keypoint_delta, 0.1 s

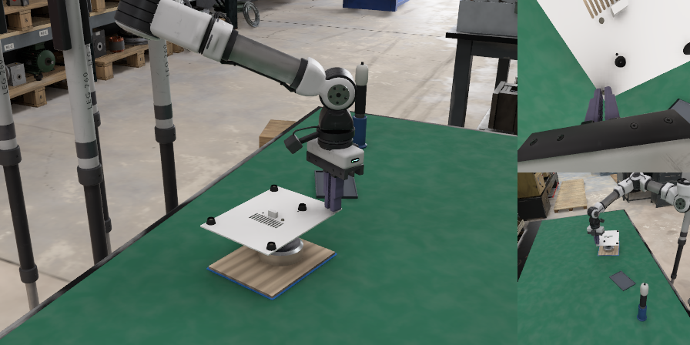R 136 556 1120, 0 100 0, -55 0 84, 6. Base. Camera 670, 0 40 92, 100 1 0

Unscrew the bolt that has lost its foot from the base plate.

R500499500503500509499500489
